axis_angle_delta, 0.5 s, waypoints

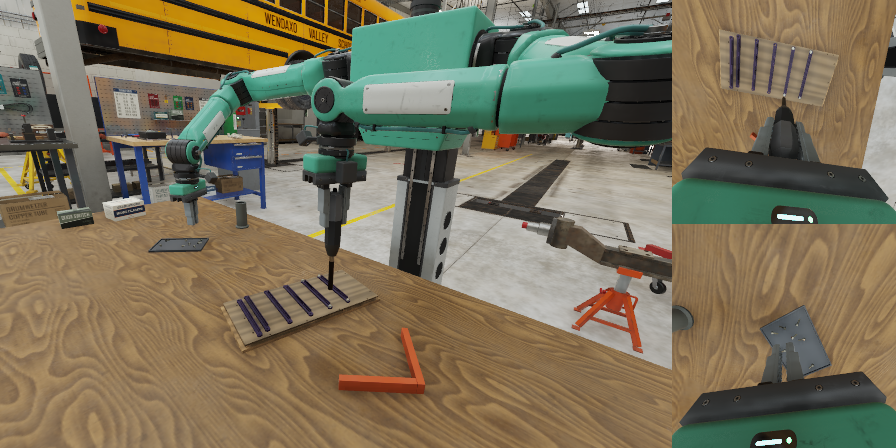R 480 -492 841, -1 0 -100, 87 50 -1, 7. L 464 59 976, 1 0 -100, -96 28 -1, 30. Base. Camera 887 406 1155, -74 -59 -33, -64 77 4

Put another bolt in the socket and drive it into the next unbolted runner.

right position: -0.3 -0.8 -1.6; rotation: 0.01 0.00 1.00 44.3; gripper: 0.9
left position: 0.0 0.0 0.0; gripper: 2.0
base: 0.0 0.0 0.0
